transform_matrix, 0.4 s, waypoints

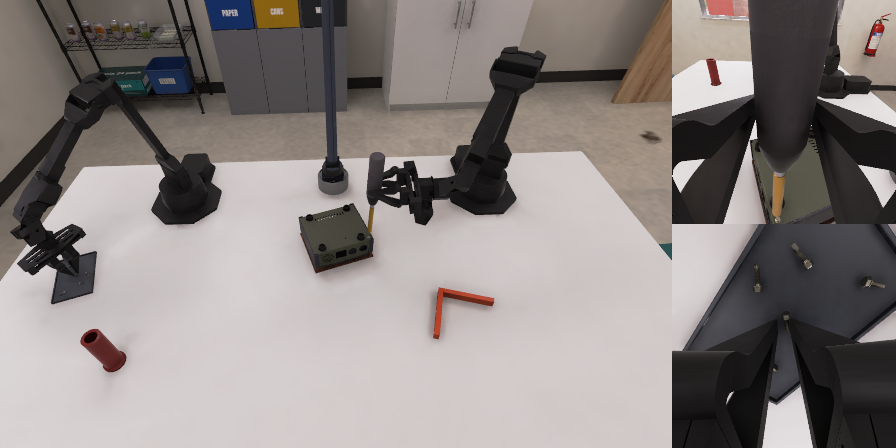R 343 -701 19, 1 -1 -100, 89 -46 1, 9. L 303 93 240, -5 -100 -9, -100 5 -2, 35. Camera 974 6 810, -70 0 -71, 2 100 -2
right matrix: 0.460 0.888 0.009 0.343 0.888 -0.460 -0.007 -0.701 -0.002 0.011 -1.000 0.019; gripper: 0.009
left matrix: -0.021 -0.999 -0.048 0.303 -0.085 0.050 -0.995 0.093 0.996 -0.017 -0.085 0.240; gripper: 0.035

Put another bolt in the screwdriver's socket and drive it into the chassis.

right matrix: 0.460 0.888 0.010 0.343 0.888 -0.459 -0.009 -0.701 -0.003 0.013 -1.000 0.019; gripper: 0.000
left matrix: -0.022 -0.999 -0.048 0.303 -0.086 0.050 -0.995 0.093 0.996 -0.018 -0.087 0.243; gripper: 0.025
